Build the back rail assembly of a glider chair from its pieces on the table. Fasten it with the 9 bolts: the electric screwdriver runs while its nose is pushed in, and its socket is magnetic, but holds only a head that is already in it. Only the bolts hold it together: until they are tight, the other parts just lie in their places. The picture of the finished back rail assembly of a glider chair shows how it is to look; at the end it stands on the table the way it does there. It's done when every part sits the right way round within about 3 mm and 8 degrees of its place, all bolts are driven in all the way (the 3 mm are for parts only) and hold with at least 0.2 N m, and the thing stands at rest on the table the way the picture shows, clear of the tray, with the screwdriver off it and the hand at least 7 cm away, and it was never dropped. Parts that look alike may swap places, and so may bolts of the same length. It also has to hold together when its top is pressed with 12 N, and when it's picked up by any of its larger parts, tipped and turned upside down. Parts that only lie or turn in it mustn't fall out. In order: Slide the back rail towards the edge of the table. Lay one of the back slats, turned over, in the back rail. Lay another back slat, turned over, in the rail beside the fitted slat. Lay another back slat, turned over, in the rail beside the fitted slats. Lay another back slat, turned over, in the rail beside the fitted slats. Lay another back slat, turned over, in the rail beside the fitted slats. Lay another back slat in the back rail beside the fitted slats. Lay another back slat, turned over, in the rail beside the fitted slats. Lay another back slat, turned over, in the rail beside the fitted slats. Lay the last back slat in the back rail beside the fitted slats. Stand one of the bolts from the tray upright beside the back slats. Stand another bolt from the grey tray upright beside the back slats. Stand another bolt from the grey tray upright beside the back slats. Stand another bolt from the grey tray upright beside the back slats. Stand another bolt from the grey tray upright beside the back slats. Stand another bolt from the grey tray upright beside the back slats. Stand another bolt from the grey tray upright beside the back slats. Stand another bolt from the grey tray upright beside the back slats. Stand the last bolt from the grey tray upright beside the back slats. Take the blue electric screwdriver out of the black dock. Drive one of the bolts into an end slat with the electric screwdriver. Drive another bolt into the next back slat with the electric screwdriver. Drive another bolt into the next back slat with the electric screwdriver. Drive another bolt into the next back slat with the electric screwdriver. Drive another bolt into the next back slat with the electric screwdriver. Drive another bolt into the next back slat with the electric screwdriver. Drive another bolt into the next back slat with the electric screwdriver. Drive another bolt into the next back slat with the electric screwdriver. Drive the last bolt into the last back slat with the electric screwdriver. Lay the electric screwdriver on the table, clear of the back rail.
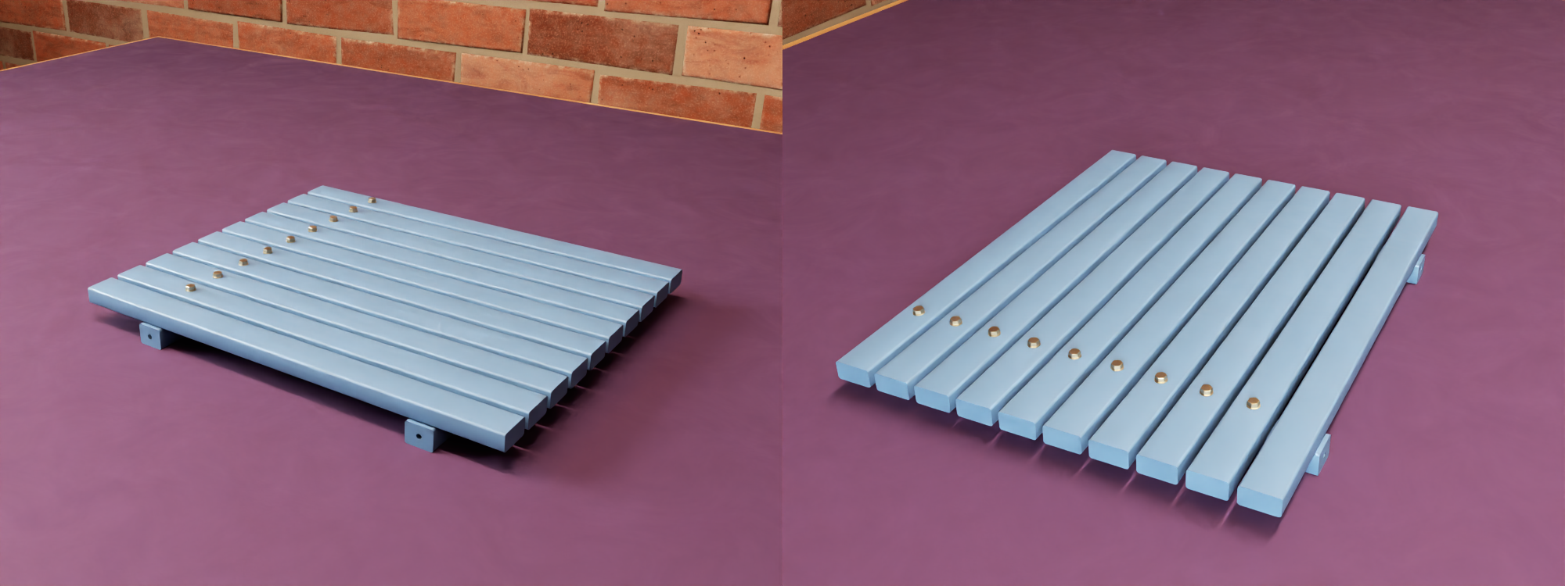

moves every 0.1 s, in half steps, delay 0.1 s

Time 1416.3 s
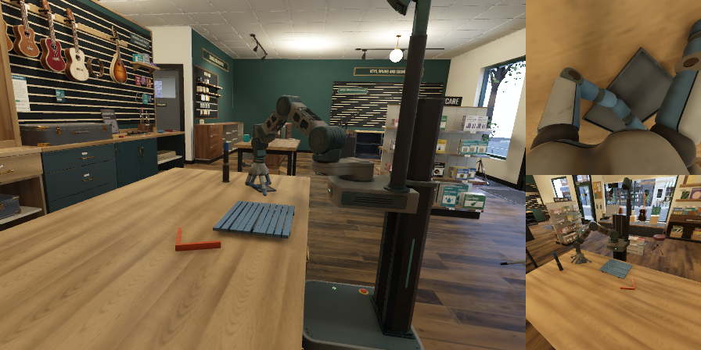C512 R498600619499600500596500529000t500493627i627500635m500508627r372500634e531488575

hold
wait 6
Ri496500504m500497497r504500504
Rt500498499i497500503m500500498
R503518497t500493500i499500502m500506499r503500503
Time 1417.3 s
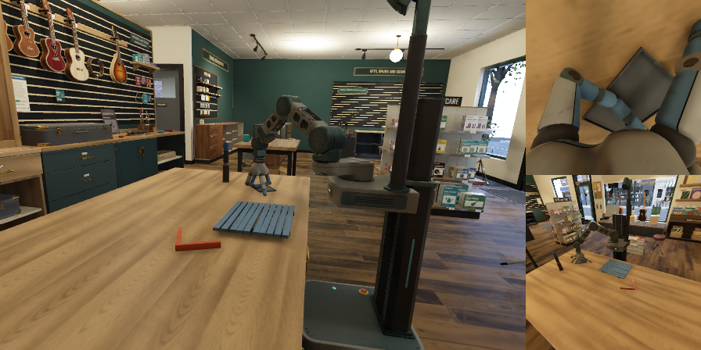C512 R498600619500600500596500529000t500493627i628500634m500508627r372500634e531488575

R503518497t500492500i499500501m500508500
Rt500492501i498500503m500507501
Rt500494502i495500505r504500504
Rt500494503i493500507r505500505
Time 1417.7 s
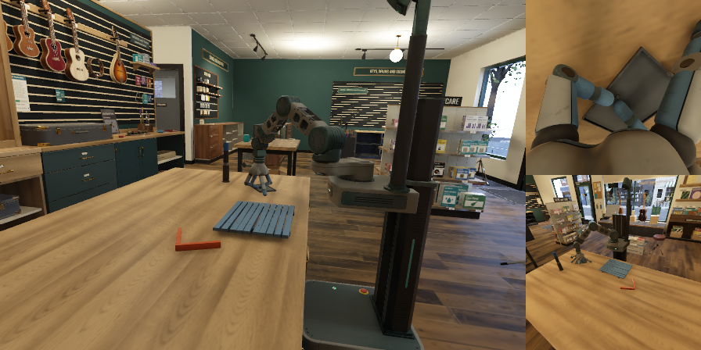C512 R498600619500600499596500528010t500486625i629500633m500515627r371500633e531488576

Rt500495504i492500508r506500506
Rt500495505r507500507
R502516495t500495505i491500508r508500508
R502512495t500495505i491500508
R502508495t500495506i490500509r509500508
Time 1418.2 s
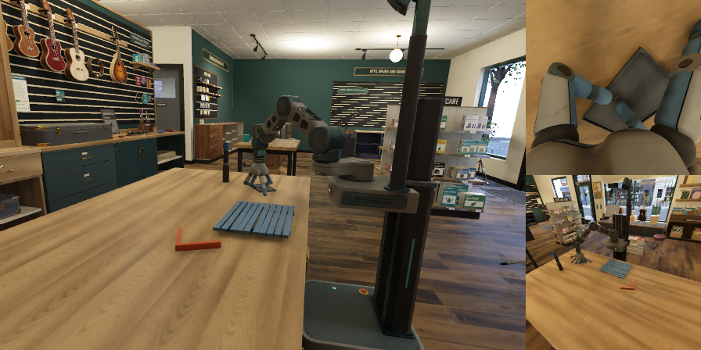C512 R498600619499600500596501528014t500483626i627500635m500516627r372500634e531488576

R502500495r509500508
R500490496t500497505r510500509
R499480498i492500507r510500508e505494487
R499464498t500501500r508500506
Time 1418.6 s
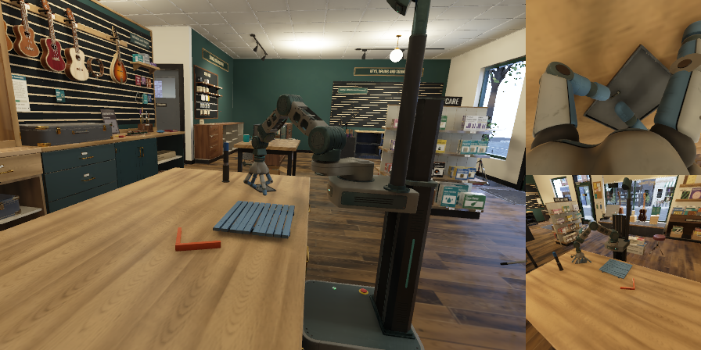C512 R498597618500600500596500528018t500480631i620500642m500516627r380500642e532486574

R500454496t500503497i502500499r499500500
R499458492t500503496i505500495r494500495
R496470491t500502497
R495486489i503500497r496500496
